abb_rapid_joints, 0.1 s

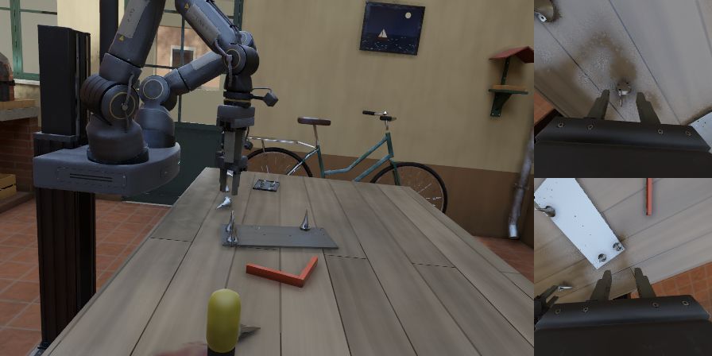R joints -52 32 -72 113 15 51 -5, 395 -269 238, 0 0 -100, -34 -94 0, 39. L joints -3 55 21 120 -72 39 -42, 350 63 60, -1 1 -100, 78 -62 -1, 46. Torso joints 550. Base. Camera 498 -1214 415, -2 97 -23, 99 4 9
T_ROB_R: MoveAbsJ [-51.5,32.4,-72.4,113.0,15.0,50.6,-5.4], vmax, fine, tool0;
T_ROB_R: g_MoveTo 38.9;
T_ROB_L: MoveAbsJ [-2.7,54.9,21.2,120.0,-72.3,38.8,-42.5], vmax, fine, tool0;
T_ROB_L: g_MoveTo 45.9;
Set_torso [549.7];
Set_base [0.0,0.0,0.0];

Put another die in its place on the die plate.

T_ROB_R: MoveAbsJ [-51.5,32.4,-72.3,113.0,15.1,50.6,-5.4], vmax, fine, tool0;
T_ROB_L: MoveAbsJ [-3.8,58.0,18.2,119.6,-77.4,35.6,-38.2], vmax, fine, tool0;
T_ROB_L: g_MoveTo 45.6;
